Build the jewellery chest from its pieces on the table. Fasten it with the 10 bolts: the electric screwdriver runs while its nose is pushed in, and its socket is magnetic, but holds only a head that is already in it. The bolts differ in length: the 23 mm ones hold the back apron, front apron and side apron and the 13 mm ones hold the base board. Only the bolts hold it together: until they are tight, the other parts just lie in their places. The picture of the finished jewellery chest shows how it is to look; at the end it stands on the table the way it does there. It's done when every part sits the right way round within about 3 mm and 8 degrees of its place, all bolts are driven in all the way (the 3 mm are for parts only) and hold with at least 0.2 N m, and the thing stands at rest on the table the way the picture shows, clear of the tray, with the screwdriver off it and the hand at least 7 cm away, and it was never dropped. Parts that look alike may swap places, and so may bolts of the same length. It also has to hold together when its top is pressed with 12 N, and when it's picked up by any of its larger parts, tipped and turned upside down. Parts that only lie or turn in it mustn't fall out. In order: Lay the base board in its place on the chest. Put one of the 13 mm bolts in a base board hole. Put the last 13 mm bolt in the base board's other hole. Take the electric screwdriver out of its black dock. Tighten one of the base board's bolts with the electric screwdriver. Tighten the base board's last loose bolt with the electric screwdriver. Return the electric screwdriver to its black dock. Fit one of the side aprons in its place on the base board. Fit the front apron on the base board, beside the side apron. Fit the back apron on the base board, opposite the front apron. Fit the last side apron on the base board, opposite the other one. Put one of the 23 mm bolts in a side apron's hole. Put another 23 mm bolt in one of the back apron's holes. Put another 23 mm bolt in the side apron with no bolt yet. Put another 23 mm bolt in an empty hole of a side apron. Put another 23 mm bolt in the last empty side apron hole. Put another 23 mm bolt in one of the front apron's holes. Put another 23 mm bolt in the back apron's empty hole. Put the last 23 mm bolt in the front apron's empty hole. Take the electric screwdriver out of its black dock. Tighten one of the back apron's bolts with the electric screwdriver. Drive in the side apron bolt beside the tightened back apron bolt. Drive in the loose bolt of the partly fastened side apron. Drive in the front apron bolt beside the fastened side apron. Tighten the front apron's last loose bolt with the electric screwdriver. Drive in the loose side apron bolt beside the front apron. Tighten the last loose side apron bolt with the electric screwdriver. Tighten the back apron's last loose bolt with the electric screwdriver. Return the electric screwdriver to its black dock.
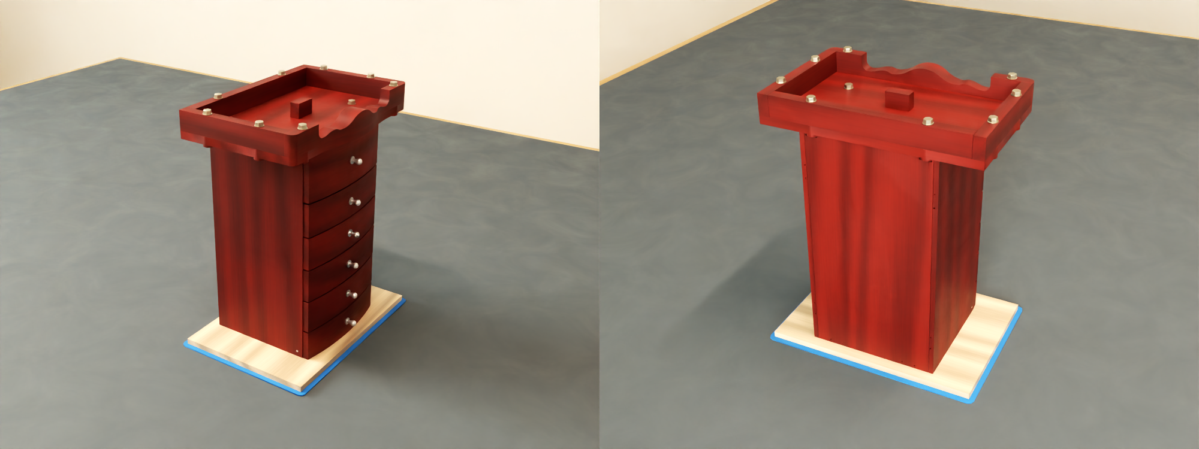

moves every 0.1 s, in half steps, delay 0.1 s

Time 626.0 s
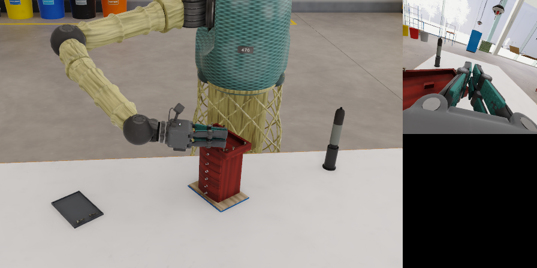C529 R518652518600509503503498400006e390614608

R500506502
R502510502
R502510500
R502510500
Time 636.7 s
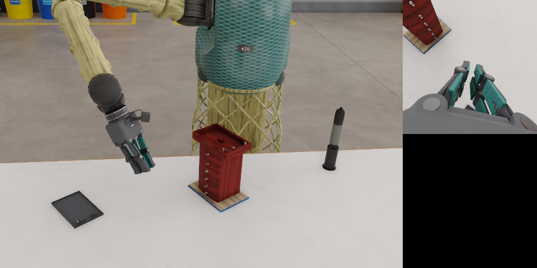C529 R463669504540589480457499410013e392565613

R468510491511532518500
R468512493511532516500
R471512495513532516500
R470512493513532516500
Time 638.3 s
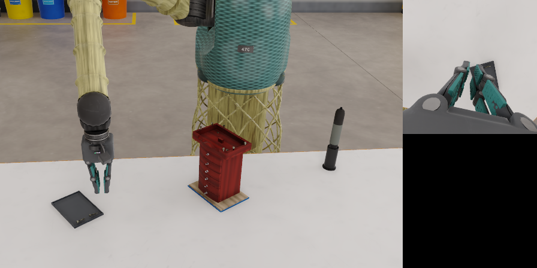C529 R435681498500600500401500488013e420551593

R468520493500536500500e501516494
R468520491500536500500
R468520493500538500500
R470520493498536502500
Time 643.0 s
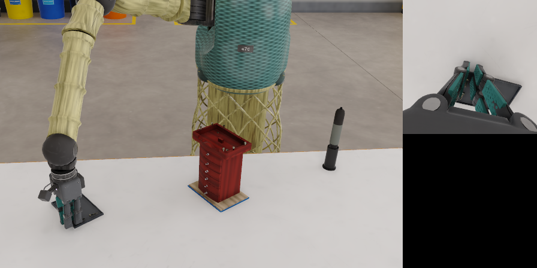C529 R413707492500600500433500574013e424571582

R500504502e494506503
R502504502
R502504502
R502502500
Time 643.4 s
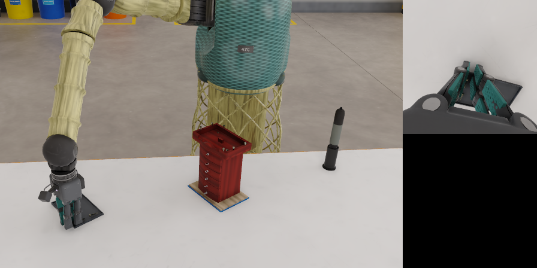C529 R413708492500600500433500574013e423572583

R502504500
R500504500
R500498500
hold
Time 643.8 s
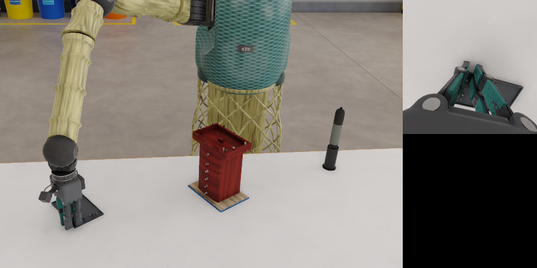C529 R413709492500600500433500574013e423572583

hold
hold
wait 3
R500500502500500500496
hold
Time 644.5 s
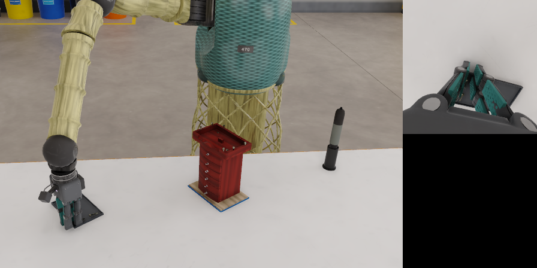C529 R413708492500600500433500574013e423572583

R499500504
R499498504
R499498504
R499498504
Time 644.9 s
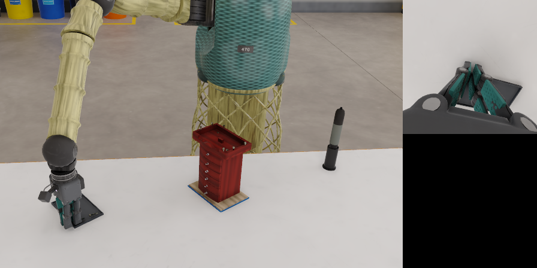C529 R412709493500600500433500574009e423572583

hold
hold
hold
R502502500
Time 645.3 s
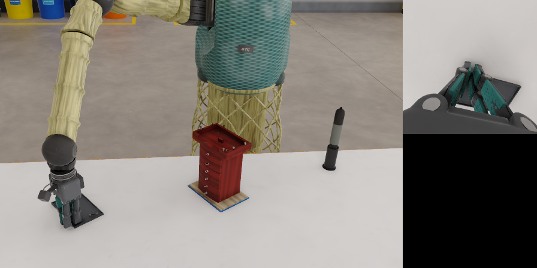C529 R412708493500600500433500574009e422572583

R502504500
R500504500
R500502500
R502502502
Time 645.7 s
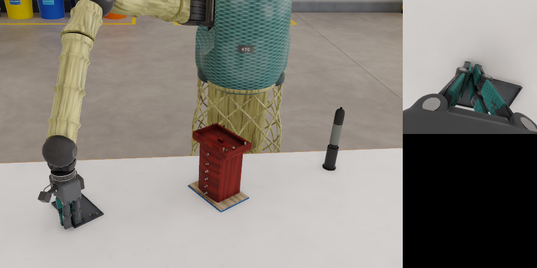C529 R412709493500600501433500574009e422572583

R502504502
hold
hold
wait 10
R502504500500500500495
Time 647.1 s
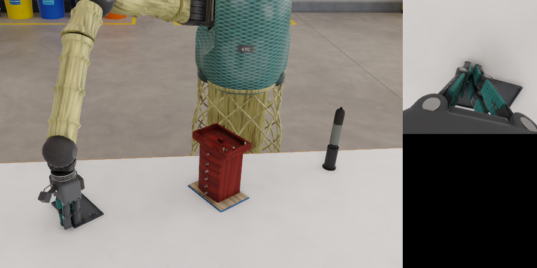C529 R412710493500600500433500574009e422573583

hold
R500504500500500500493
R500500502
hold
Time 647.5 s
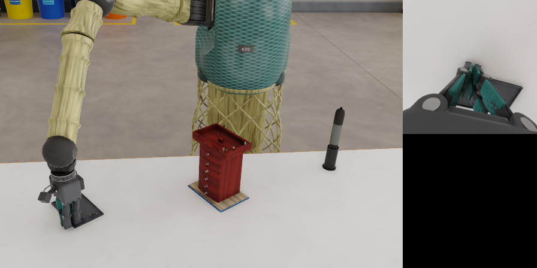C529 R412710493500600501433500574006e422573583

hold
hold
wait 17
Re485512507
Re466522516
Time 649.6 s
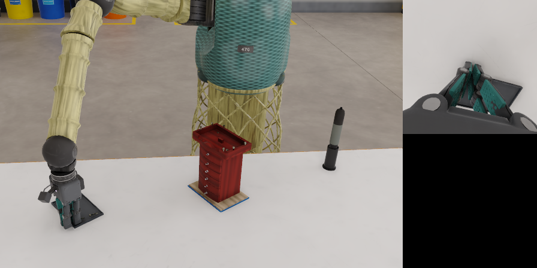C529 R412710493500600500433500574006e422572583

R500504500e459526521
Re459528521
Re459530523
Re460532525
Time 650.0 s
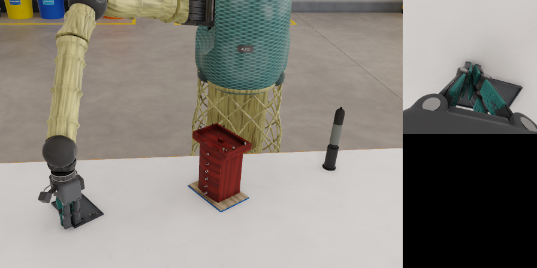C529 R412710493500600501432500574006e415577587

Re461534523
Re464538524
R500502500e469532521
R504488501
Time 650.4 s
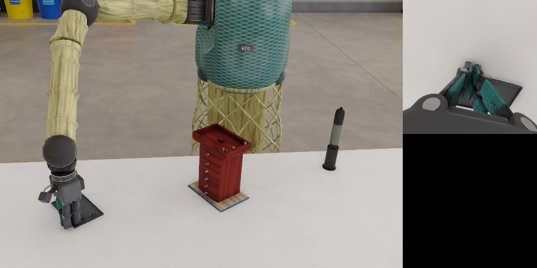C529 R412710493500600501433500574006e407584592

R508468501e490486512
R523448502
R535432502500502500500
R547418500e504446510
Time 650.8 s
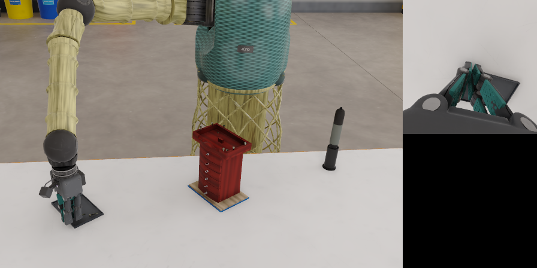C529 R414704493500600500433500574006e404582595

R555412501502504500500
R559406500
R559408502500502500500e512444510
R563406501500502500500
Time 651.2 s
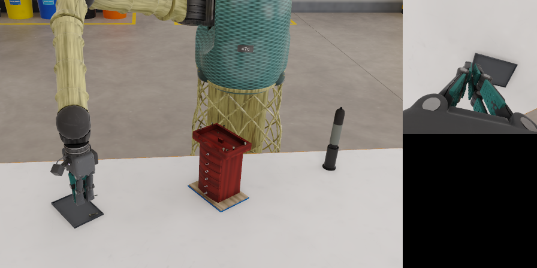C529 R425686493500600500434500575006e406569597

R563410501502504500500e517450505
R567410499502504500500
R571416500e524452500
R575420499500502500500
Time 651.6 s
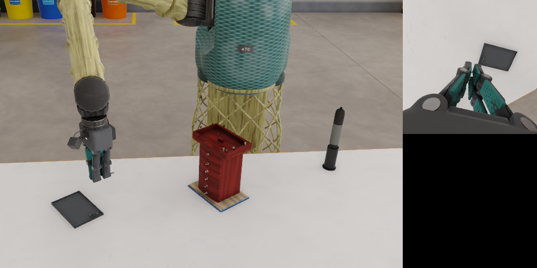C529 R439666494500600500436500577006e409557599

R579426501500504500500e532458497
R589444501
R598462504e542472483
R604482513
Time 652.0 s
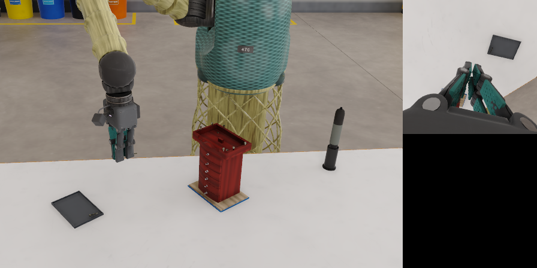C529 R456651494500600500438500578006e416548598

R601494523500500502500e540476483
R593498533497500507500
R583498536492500514500
R569500535485500521500e565442499
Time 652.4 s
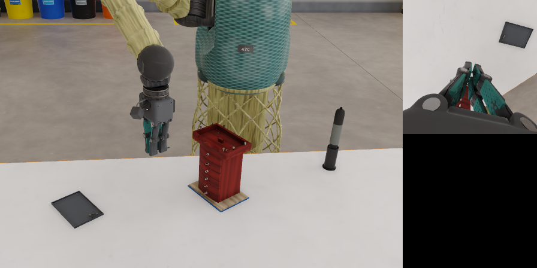C529 R477649498497600499438499578006e426541595

R556500533481500530500
R550498532479500532500e593432498
R550496532481500532500
R548498532481500532500
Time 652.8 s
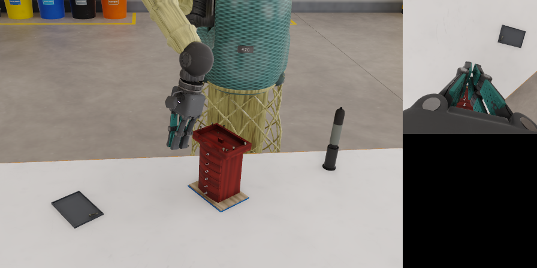C529 R490649505478596486438497579006e443527594

R548498532479500534500e627448497
R550498534479500534500
R550498534481500534500
R548496534481500534500e638476501
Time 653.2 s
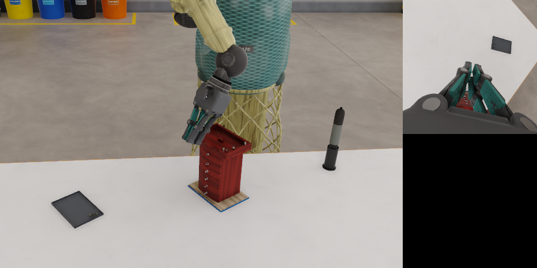C529 R500648512456585472439494579006e469516594

R548496534479502532500
R548496534479502532500
R550498534481500534500e617512498
R550498534481500534500e607522496
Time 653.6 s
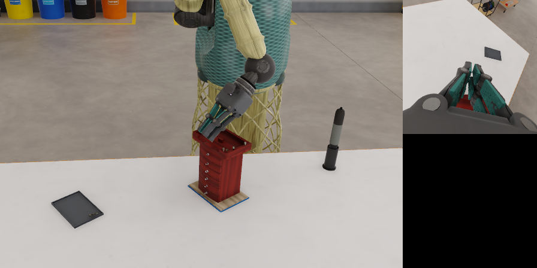C529 R511648520437567461441492581006e499512595

R548500532479500532500e594532490
R548498534479500532500e567544478
R549498536479500534500e549554467
R548500532481500534500e542562462
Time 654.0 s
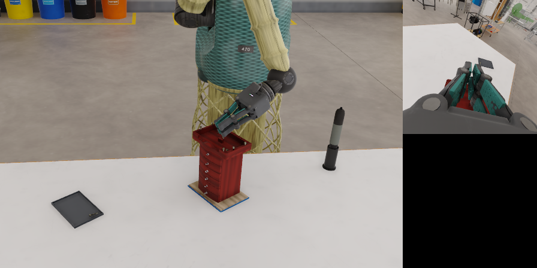C529 R522647527424543452443490582006e518518593

R548502532481502532500e540568461
R551506536483502529500e548566470
R550510534484500525500e564556485
R539514526491500516500
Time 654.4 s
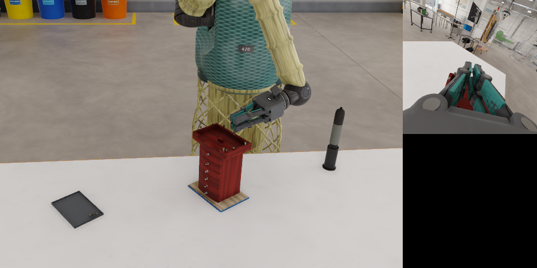C529 R532647534417518448446489583006e527531586

R523516518
R510516509
R500514502
R500508500
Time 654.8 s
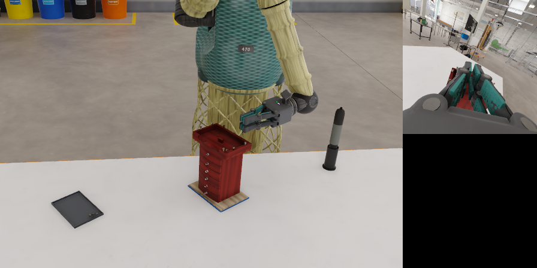C529 R538650538416510447446489584006e536537585

hold
hold
hold
hold
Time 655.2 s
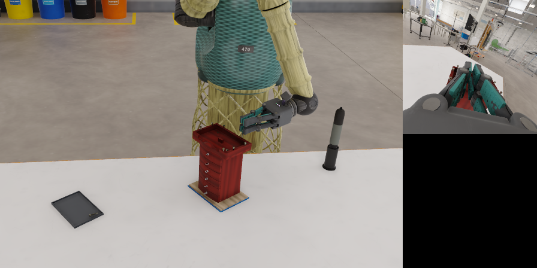C529 R538652538416510447446489584006e536538585

hold
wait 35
R500500500
R500502500
R500504500
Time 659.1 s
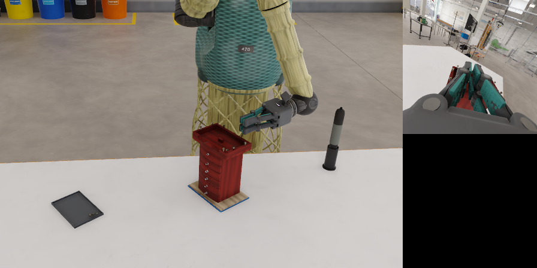C529 R538652538416510447447489584006e536538585

R500504500
R500504500
hold
R500502500
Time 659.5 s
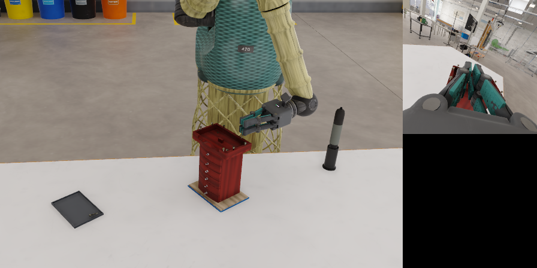C529 R538653538416510447447489584006e536539584

R500502500
R500502500
R500502500
R500504500
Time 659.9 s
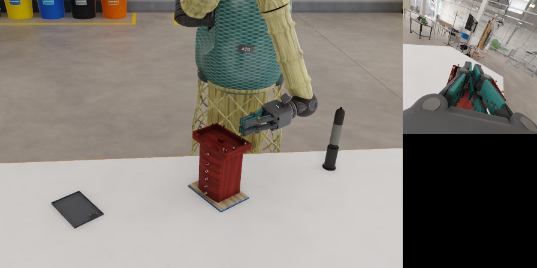C529 R538653538416510447447489584006e537539584

R500506502
R500506502
R500506500e497508494
R500508500
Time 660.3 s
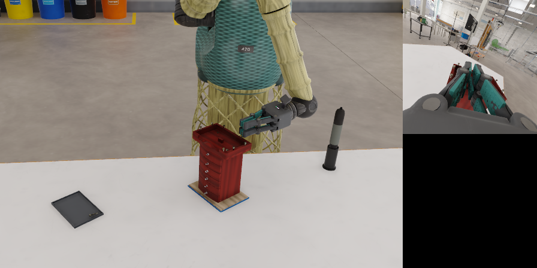C529 R538654538416510447446489584006e537540584

R500508500
R500506500
R500504500
hold
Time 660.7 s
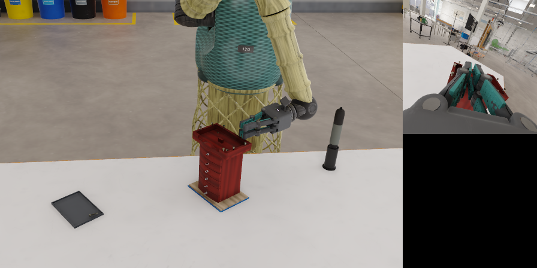C529 R538656538416510447447489584006e537541583

hold
hold
hold
R500498500500500500514
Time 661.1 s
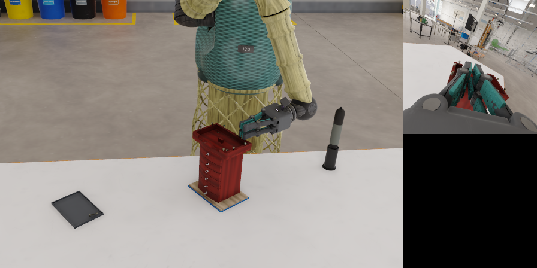C529 R538656538416510447446489584006e537542583

R500498500500500500507
R500498500
hold
hold
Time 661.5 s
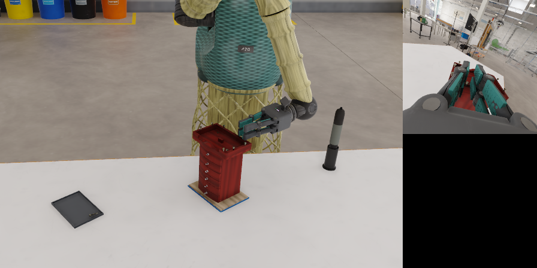C529 R538656538416510447446489584013e537541583

hold
hold
R500498502
hold
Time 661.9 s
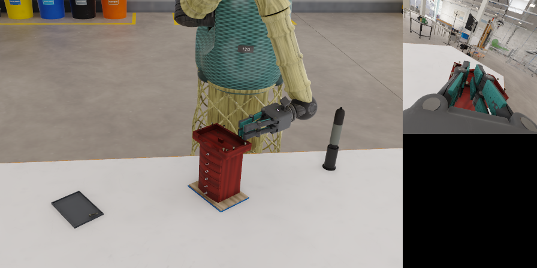C529 R538656538416510447446489584013e537541583

hold
hold
hold
hold
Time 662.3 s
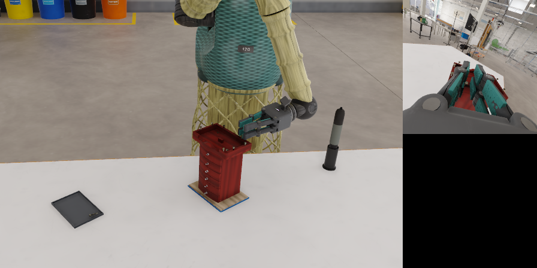C529 R538655538416510447446489584013e537541583

R500500500
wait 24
R504496501
R511486506
R508476509
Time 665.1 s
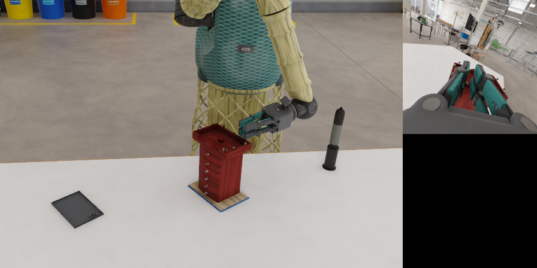C529 R539655539416510447446489584013e537541583

R489470504502500498500e477472506
R460472493503502493500
R429486478508504486500e420464493
R410498471511504482500e392466488
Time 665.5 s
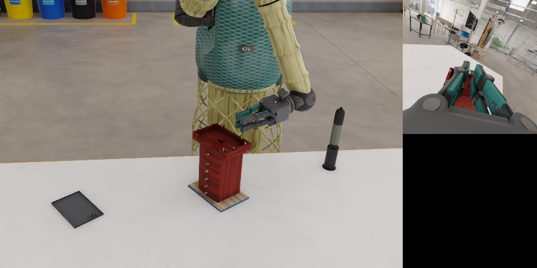C529 R534649538416514448447489584013e532535585

R403500468514504475500
R401502468516504473500e364464499
R401500468516504473500
R401502468516504473500e356474510
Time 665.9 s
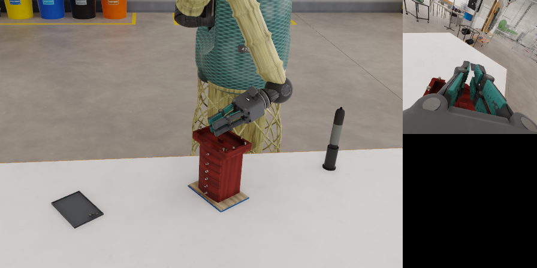C529 R513650531418534454447489584013e507528583

R403498468515504471500
R401502468515504471500e351486521
R403502468515504471500
R405504467515504471500e359502532
